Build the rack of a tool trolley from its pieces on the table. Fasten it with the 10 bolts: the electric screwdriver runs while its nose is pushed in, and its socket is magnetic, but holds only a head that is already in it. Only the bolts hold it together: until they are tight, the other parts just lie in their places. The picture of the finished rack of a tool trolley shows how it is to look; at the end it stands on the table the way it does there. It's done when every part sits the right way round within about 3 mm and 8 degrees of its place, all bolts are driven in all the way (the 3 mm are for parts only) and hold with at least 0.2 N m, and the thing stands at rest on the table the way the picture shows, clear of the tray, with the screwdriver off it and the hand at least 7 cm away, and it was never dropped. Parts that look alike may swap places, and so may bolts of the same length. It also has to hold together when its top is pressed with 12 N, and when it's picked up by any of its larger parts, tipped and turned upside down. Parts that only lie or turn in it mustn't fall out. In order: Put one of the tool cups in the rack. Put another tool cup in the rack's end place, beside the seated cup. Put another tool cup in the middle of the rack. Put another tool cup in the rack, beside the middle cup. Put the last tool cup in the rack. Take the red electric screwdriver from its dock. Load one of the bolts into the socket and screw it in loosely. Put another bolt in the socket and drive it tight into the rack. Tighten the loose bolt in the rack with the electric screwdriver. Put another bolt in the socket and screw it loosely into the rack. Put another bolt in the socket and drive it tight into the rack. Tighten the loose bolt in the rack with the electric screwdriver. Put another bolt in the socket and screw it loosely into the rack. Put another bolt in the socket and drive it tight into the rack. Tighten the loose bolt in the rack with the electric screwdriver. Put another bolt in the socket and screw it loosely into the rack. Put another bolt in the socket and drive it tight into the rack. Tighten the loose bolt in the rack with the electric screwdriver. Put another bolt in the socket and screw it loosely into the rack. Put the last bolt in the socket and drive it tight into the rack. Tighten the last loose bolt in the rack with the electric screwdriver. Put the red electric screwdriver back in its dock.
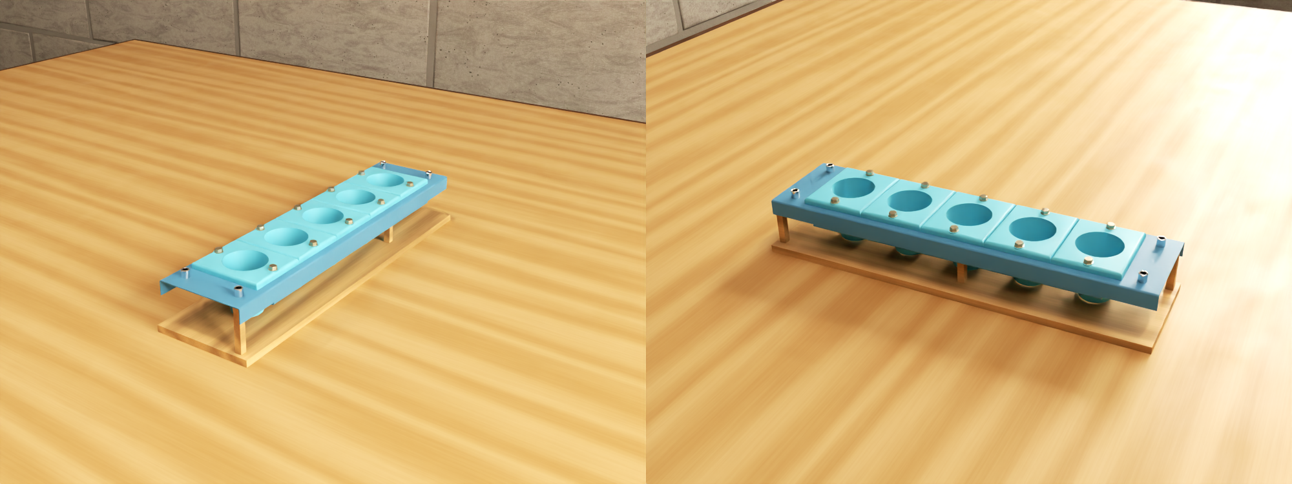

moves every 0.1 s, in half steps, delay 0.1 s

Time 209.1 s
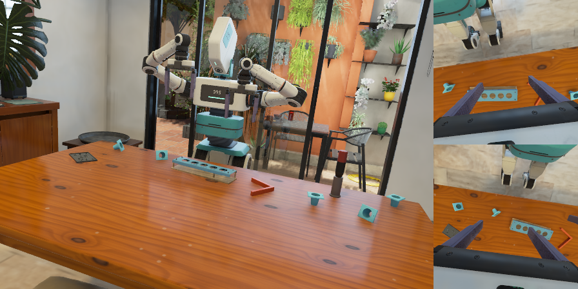C514 R453542657498600498594501465128e405506707 L530559643498600502594502465128e598526649

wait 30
E507497
E528489
E559478
E591465
E619454
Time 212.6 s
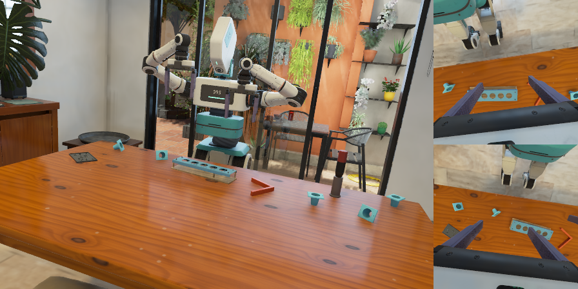C514 R453542657498600498594501465128e405506707 L530559643498600502594502465128e598526649

E637447
E643445
E637448
E619455
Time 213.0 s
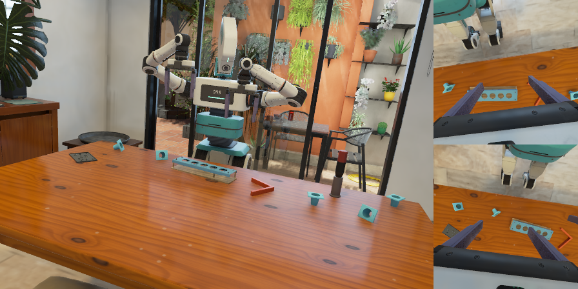C514 R453542657498600498594501465128e405506707 L530559643498600502594502465128e598526649

E590465
E555479
hold
hold
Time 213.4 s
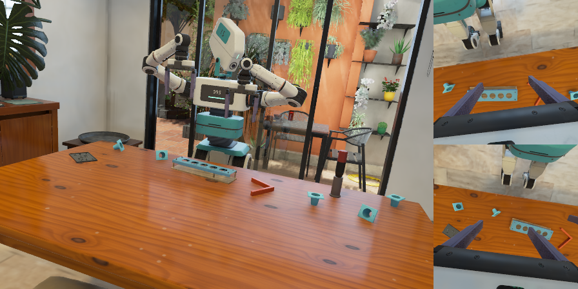C514 R453542657498600498594501465128e405506707 L530559643498600502594502465128e598526649

hold
hold
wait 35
R500502500 L500502500
Re494494501 Le504494501
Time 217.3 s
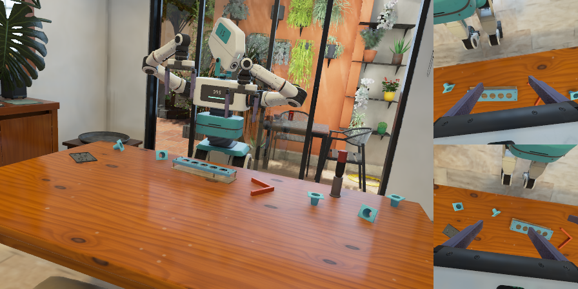C514 R453542657498600498594501465128e405506707 L530559643498600502594502465128e598526649

hold
Re489484501 Le509484502
Re487480500 Le512478502
Re486478498 Le512476502
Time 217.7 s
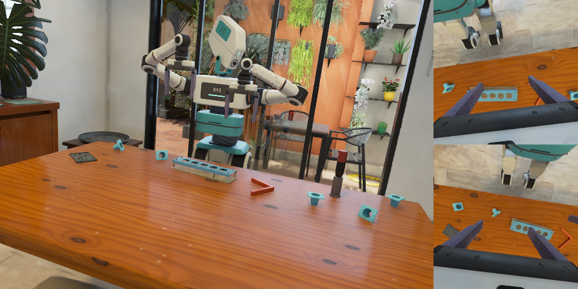C514 R453542657498600498594501465128e404504707 L530559643498600502594502465128e598524649

Re486482498 Le509480502
Re489482501 Le509480502
Re492482501 Le507482504
Le506484502
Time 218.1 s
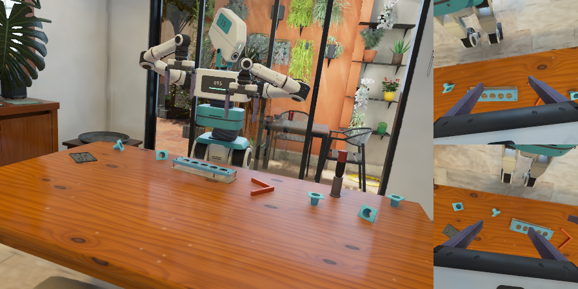C514 R453542657498600498594501465128e401500707 L530559643498600502594502465128e601519650

R500498500e493486499 L500498500
L500498500
hold
hold
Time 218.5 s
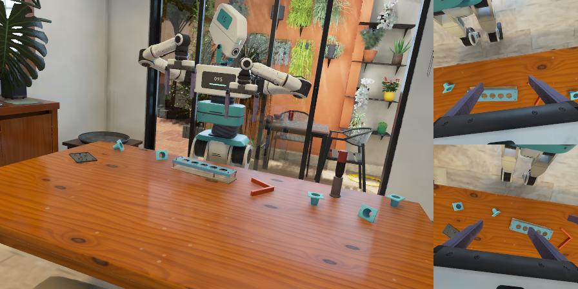C514 R453542657498600498594501465128e400497707 L530559643498600502594502465128e602516650

hold
hold
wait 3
B500500503
R505500497500498500500 L507500501500498500500 B500500510
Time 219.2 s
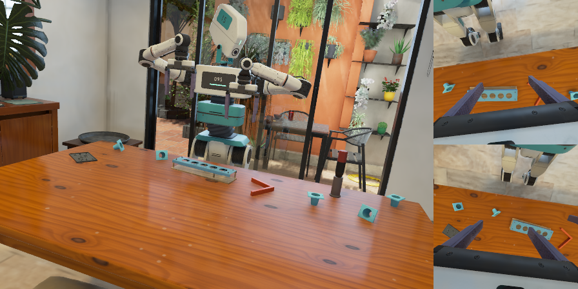C514 R453542657498600498594501465128e400497707 L530559643498600502594502465128e602516650

R515500492500496500500 L516500503500496500500 B500500519
R522500487500494500500 L525500505500494500500 B500500528
R525500487500492500500 L529500507500492500500 B500500536
R525500488500492500500 L529500507500492500500 B500500544
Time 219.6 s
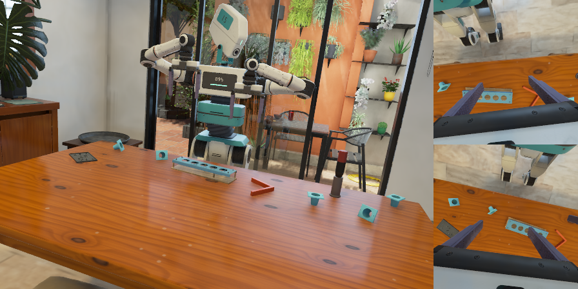C514 R461542652498600497596501473128e405497699 L539559645498600502596502473128e610516657

R525498488500494500500 L526500508500494500500 B500500551
R526500489500494500500 L525500509500494500500 B500500558
R523500490498494501500 L523500509500494500500 B500500564
R521500494498494501500 L520498509500494500500 B500500569
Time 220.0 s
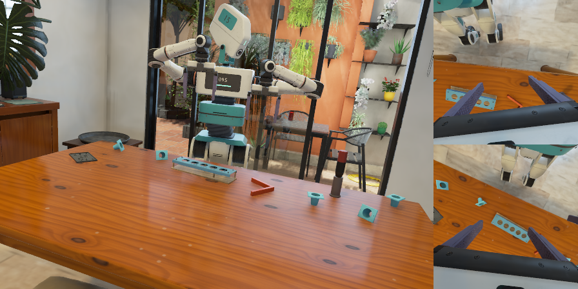C514 R483542643499600498600501494128e419496681 L561559652498600501600502494128e628516677

R519498496500494500500 L517498510500494500500 B500500573
R518500498499496498500 L514500510 B500500576
R513500499499496498500 L510500510502498499500 B500500579
R511500499 L508500507502496499500 B500500580
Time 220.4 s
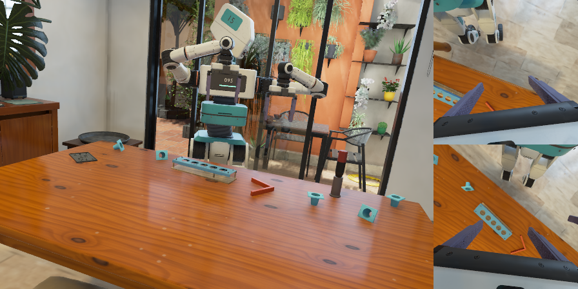C514 R512542639499600497598501520128e441496661 L585559668497600500598502520128e644517709

R509500501 L506500504 B500500580
L503500503 B500500580
B500500579
R496500499 L498500498 B500500576
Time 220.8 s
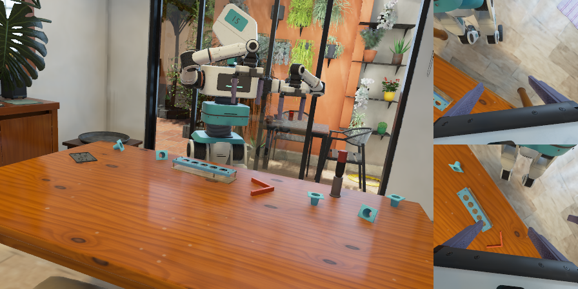C514 R541542643500600497590501544128e467496646 L604559690497600500589502545128e650517744

R492500497 L495500495500502500500 B500500571
R490500497500502500500 L495500490 B500500567
R488500494500504500500 L494500486500504500500 B500500562
R484500492500504500500 L494500484500504500500 B500500556
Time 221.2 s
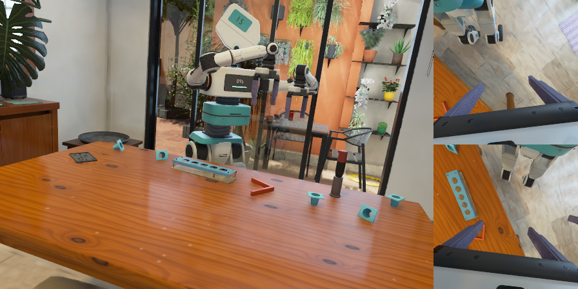C514 R563542651501600497578501563128e491496638 L615559710497600500578502563128e648517773

R483500491500506500500 L493500481500506500500 B500500549
R481500490500506500500e479494492 L492500479500506500500 B500500541
R478498486500506500500 L491500476500506500500 B500500533
R476500485500506500500 L491500474500506500500 B500500525
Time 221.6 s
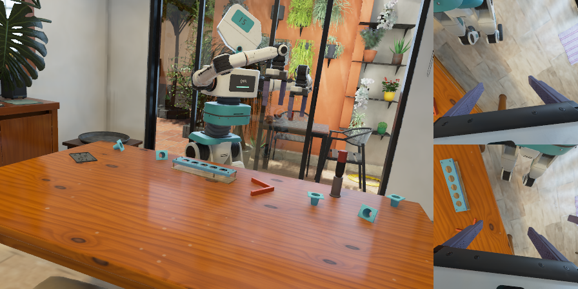C514 R575542658501600497570501571128e505496634 L619559722497600499570502571128e644516789

R477502485500508500500 L494500472500508500500 B500500516
R475500484500508500500 L494500472500508500500 B500500507
R475498484500508500500 L492500471500508500500 B506500501
R479500487500506500500 L491500477500506500500 B519500500
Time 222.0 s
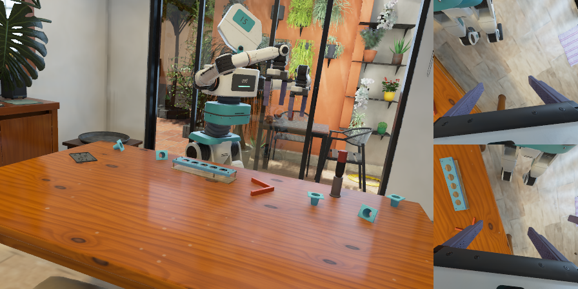C514 R575542658501600497570501571128e506496631 L619559722497600499570502571128e642516790

R490502489 L498500483 B535500500
L502502490500502500500 B547500500
R501502496502502500500 L503502495 B554500500
B556500500
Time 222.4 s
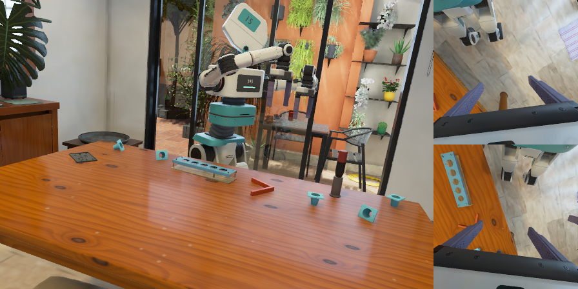C514 R581542646502600497572501569128e512497620 L627559709498600500573502569128e652516776

B552500500
B542500501
B529500501
B514500500
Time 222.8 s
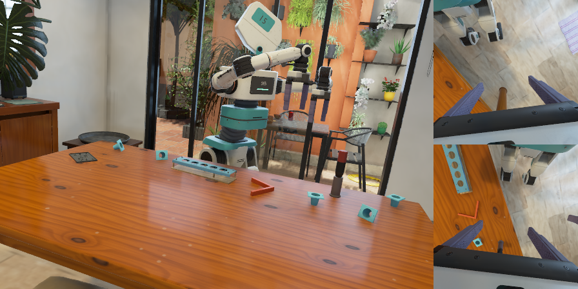C514 R597542629501600498573501569128e527497604 L643559692497600500573502569128e668516760

B503500497
R492498500 L495498497500502500500 B500500490
R485498494500504500500 L493500486500504500500 B502500481
R481502485500506500500 L494502474500506500500 B505500472
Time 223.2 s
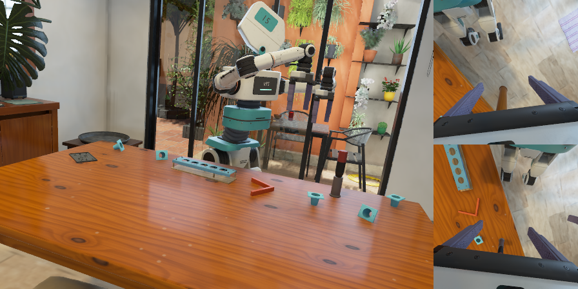C514 R597542626501600497574501568128e528497601 L645559688497600499574502567128e671516755

R477502483500508500500 L492502472500506500500 B508500464
R474500487500508500500 L489500474500508500500 B510500456
R473500490500506500500 L489500476500508500500 B511499449
R475500491500506500500 L489500477500506500500 B511499443
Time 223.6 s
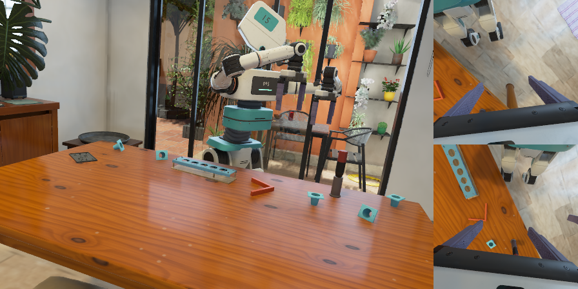C514 R583542616501600497584501555128e512497600 L640559670497600500584502555128e675516733

R477500492500506500500 L486498479500506500500 B512499437
R480500495500506502500 L486498484498506500500 B513500431
R482500498500506502500 L490500484498506500500 B514499427
R484500499500504500500 L491502487 B515499424
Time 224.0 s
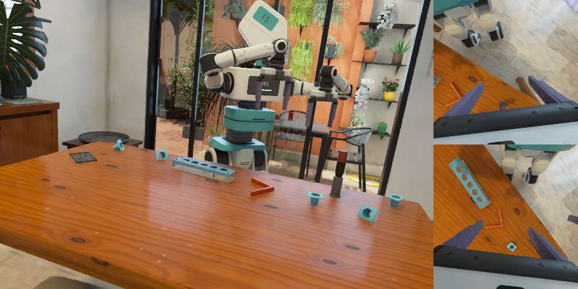C514 R560542605500600497594501534128e487498604 L628559644497600501594503533128e675516698

R484500500500504500500 L488500489500502498500 B515499421
R488500500 L491500494500504498500 B515499420
R492500500 L495500497 B515499420
L497500499 B515499420
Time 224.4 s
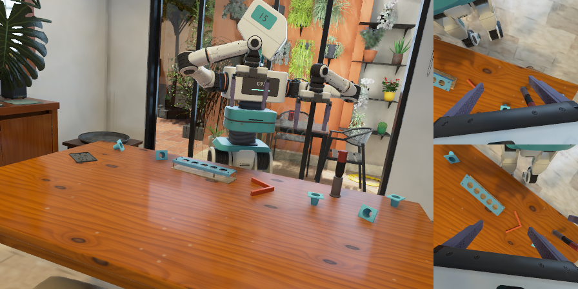C514 R532542599499600497600501507128e461499616 L608559618498600501600502507128e667515658

B515499421
R503500501 B515499424
R506500499 L504500503500498500500 B514499428
R510500496500498500500 L509500504 B513499432
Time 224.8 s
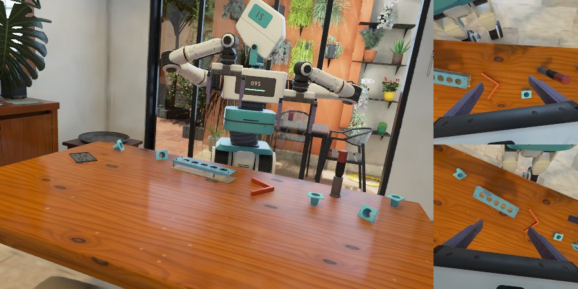C514 R506542599498600497599501483128e442499633 L584559599498600502598502482128e652515624

R511498495500496500500 L513498505498496501500 B512499437
R514498492500496500500 L517498505498496501500 B511499444
R516500491500496500500 L520500504500494500500 B510500451
R520500489500494500500 L523502503500494500500 B508500457
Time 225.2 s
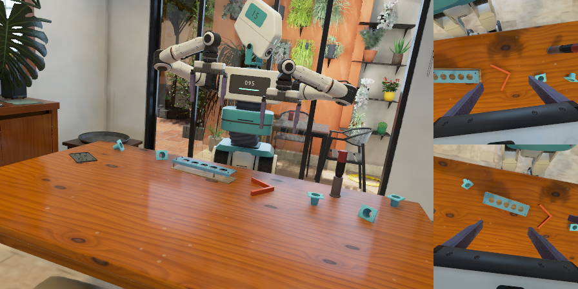C514 R488542602498600497594501466128e431498647 L565559589498600502594502466128e636516601

R521500487500494500500 L524500504500494500500 B506500465
R521500486500494500500 L523500505500494500500 B505500474
R522500484500492500500 L526500504500492500500 B504500482
R523500482500492500500 L529500503500492500500 B502500491
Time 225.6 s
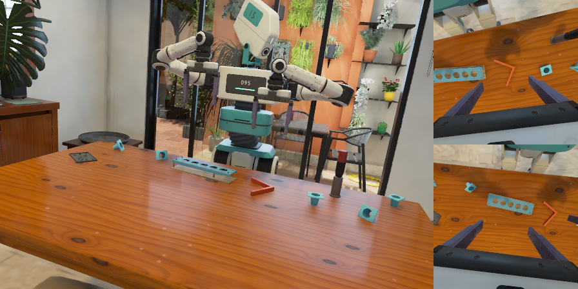C514 R482542603498600498592501460128e429498654 L558559585499600502592502460128e629516591

R524500483500492500500e518490484 L530500504500494500500
R521500486500494500500 L527498504500494500500
R515498491499496502500 L517500501
L506500499
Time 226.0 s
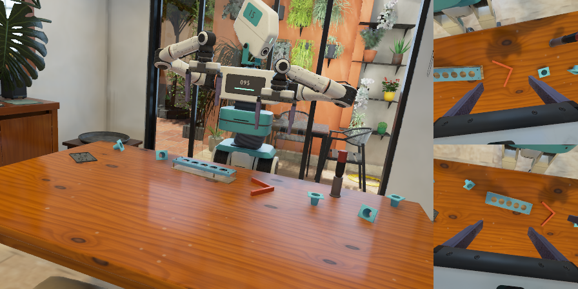C514 R485542600498600498593501464128e432497651 L562559585498600502593502464128e633516592

R501500498 L502500501501498498500
hold
L501500498500500500500
hold
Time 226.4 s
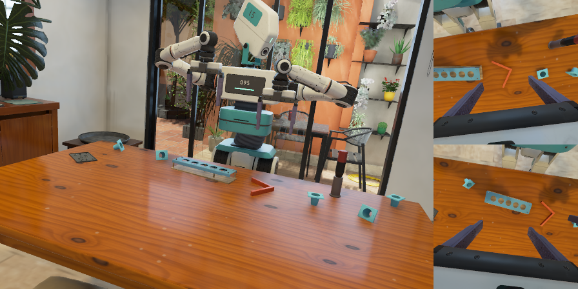C514 R486542600497600498593501464128e433496651 L563559586499600502594502465128e634516592

L500500500
hold
L500500500
hold
E495502
E476514
E446532
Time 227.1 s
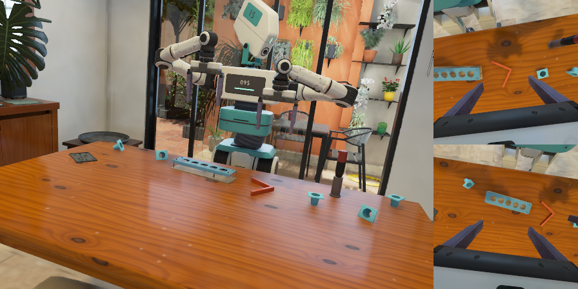C514 R486542600498600498593501464128e433496651 L563559585499600502594502465128e634516592

E412552
E385567
E369576
E368577
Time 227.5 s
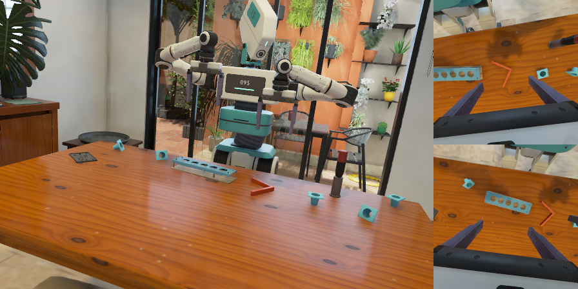C514 R486542600498600498593501464128e433496651 L563559585499600502594502465128e634516592

E381570
E407555
E442534
hold
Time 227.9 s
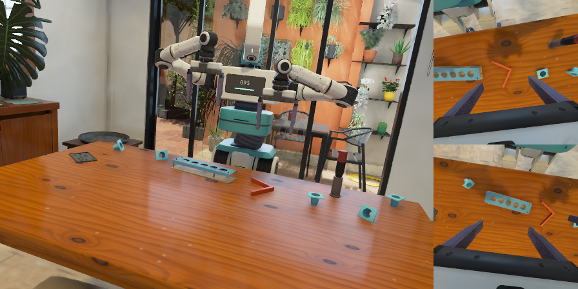C514 R486542600498600498593501464128e433496651 L563559585499600502594502465128e634516592

hold
hold
hold
hold
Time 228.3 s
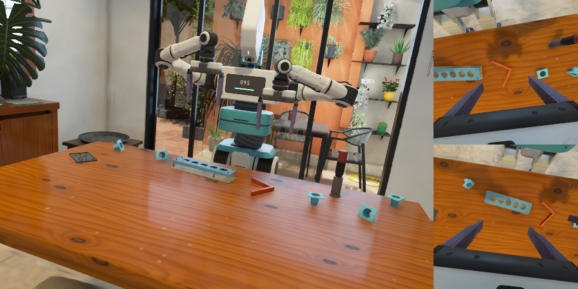C514 R486542600498600498593501464128e433496651 L563559585499600502594502465128e634516592

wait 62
R499502502500502500460 L501502498500500500460
R493510506502510501460e494490510 L511508493500500500460
R485522514505522503460e491478519 L521518486500498500460e525496514
R473536524508538506500e487476527 L536532473500496500500
R464550535511552509477 L548542464500496500500
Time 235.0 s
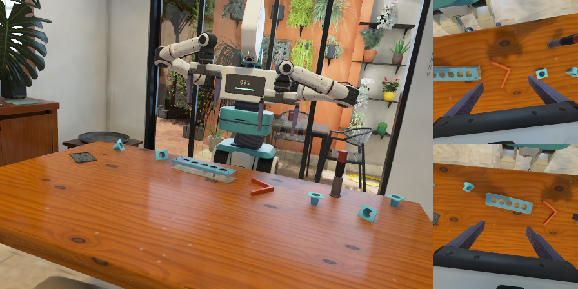C514 R484544601496600500590503457107e432494653 L565561584499600502594502465128e637516593

R456564543513566511500 L557550457500494500477e546514531
R452572551514574515500e473516524 L560552454500494500500
R446576554514578519500 L563552451498494501500
R448574552512578522500 L567558450498494501500
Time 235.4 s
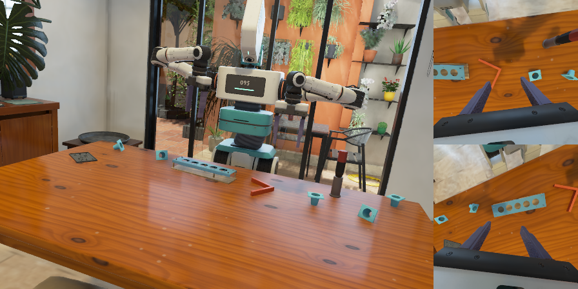C514 R473558611490599513559516421084e427495658 L577571575498600503595503469084e646519600

R449570549511572524500 L569560450500494500500
R449566549509570526500 L567558450499494498500
R450568551508572529500e486516516 L566552453498494499500
R448570554507572531500 L561548456498494501500
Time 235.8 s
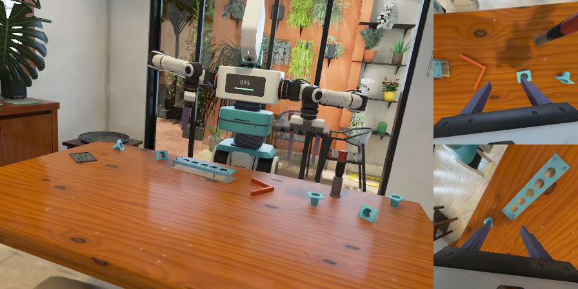C514 R461574623484595528504529404084e422500662 L592584564498600503596503473084e653523606

R448572554506572536500 L557546459498494501500
R448572552504572538500 L548542464
R450572551503570541500 L534530474499498498500
R453570548503566541500 L521518486499498498500
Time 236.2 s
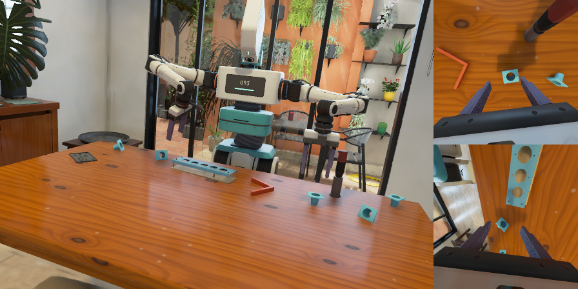C514 R449589637480588543446526420084e419505665 L604595555497600502597503477084e656525609

R457560541502556539500 L509508493
R465548532501544533500
R477534523500530523500
R485522514499518513500
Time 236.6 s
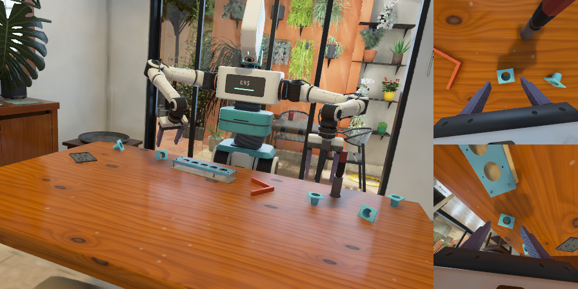C514 R439602647477581554412507452084e418512665 L607597553498600502597502478084e656526609

R493508506500508506500
hold
hold
hold
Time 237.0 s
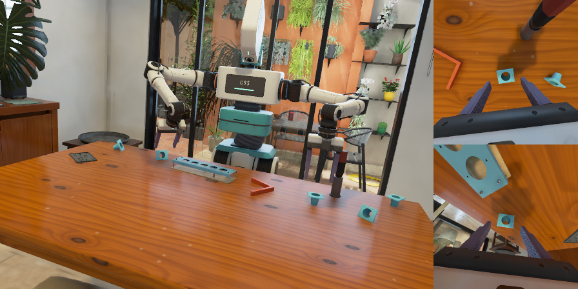C514 R438605649476579556408501460084e418513665 L607597553498600502597502478084e656526609

hold
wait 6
L500508500
L500518500
L500534500
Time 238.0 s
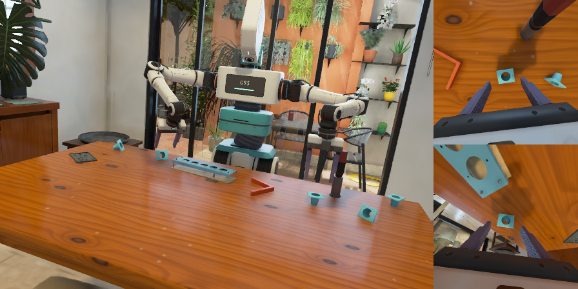C514 R438604649476579556408501460084e418513665 L607598553498600502597502478084e656526609

L500544500
L500546500500498500500
L500542500
L500536500
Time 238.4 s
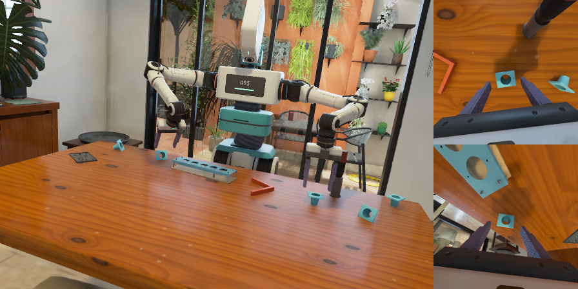C514 R438604649476579556408501460084e418513665 L607607553498600502598502478084e655528609

L500532500
L500524500
L500516500
L500508500
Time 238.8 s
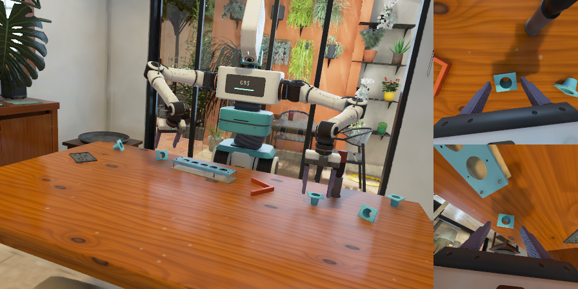C514 R438604649476579556408501460084e418513665 L607614553498600502598502479084e654530608

L500504500
hold
hold
L500500500500500500494
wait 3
